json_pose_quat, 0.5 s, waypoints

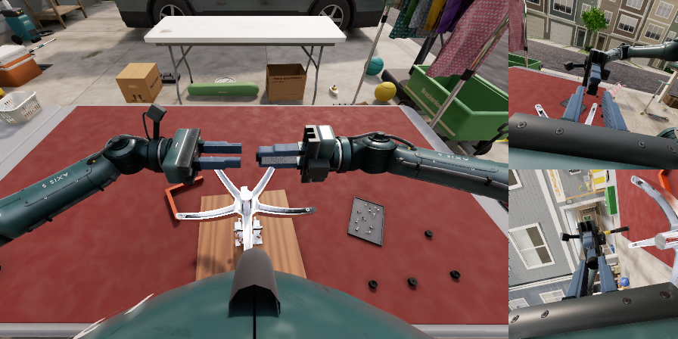R 417 -20 322, 0 100 -4, 2 -4 -100, 18. L 418 37 325, 0 -100 -1, -100 0 2, 30. Base. Head 0 47. Camera 109 0 617, 68 0 -73, 0 -100 0
{"right": {"position": [0.417, -0.020, 0.322], "rotation": [0.692, -0.722, -0.005, -0.008], "gripper": 0.018}, "left": {"position": [0.418, 0.037, 0.325], "rotation": [0.504, 0.505, -0.498, 0.493], "gripper": 0.030}, "base": [0.000, 0.000, 0.000], "head": [0.001, 0.821]}

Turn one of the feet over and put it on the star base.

{"right": {"position": [0.402, -0.061, 0.297], "rotation": [0.502, -0.851, -0.138, -0.068], "gripper": 0.014}, "left": {"position": [0.413, 0.121, 0.316], "rotation": [0.524, 0.666, -0.411, 0.336]}}
